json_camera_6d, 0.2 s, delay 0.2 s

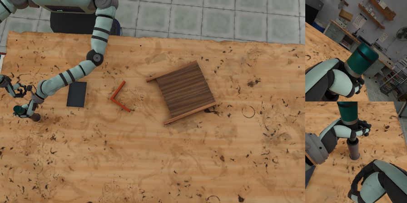R -659 -58 1413, 66 -11 75, -26 89 36, 0, tips 15 33 90, 16 42 91, 5 36 58. L -683 60 1343, -98 20 8, -20 -98 10, 0, tips 12 -39 101, 20 -40 103, 4 -30 97. Base. Camera 1466, 1 -25 -97
{"right": {"position": [-0.659, -0.058, 1.413], "rotation": [0.708, 0.433, -0.558, -0.262, 0.894, 0.362], "gripper": 0.000, "thumb": [0.015, 0.033, 0.090], "index": [0.016, 0.042, 0.091], "middle": [0.005, 0.036, 0.058]}, "left": {"position": [-0.683, 0.060, 1.343], "rotation": [-0.094, -0.079, -0.992, -0.196, -0.976, 0.097], "gripper": 0.000, "thumb": [0.012, -0.039, 0.101], "index": [0.020, -0.040, 0.103], "middle": [0.004, -0.030, 0.097]}, "base": [0.000, 0.000, 0.000]}

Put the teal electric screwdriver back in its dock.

{"right": {"position": [-0.659, -0.058, 1.413], "rotation": [0.708, 0.434, -0.557, -0.262, 0.894, 0.363], "gripper": 0.000, "thumb": [0.015, 0.033, 0.089], "index": [0.017, 0.040, 0.090], "middle": [0.005, 0.036, 0.058]}, "left": {"position": [-0.683, 0.063, 1.353], "rotation": [-0.099, -0.079, -0.992, -0.197, -0.976, 0.097], "gripper": 0.000, "thumb": [0.012, -0.045, 0.099], "index": [0.018, -0.035, 0.100], "middle": [0.003, -0.028, 0.096]}, "base": [0.000, 0.000, 0.000]}
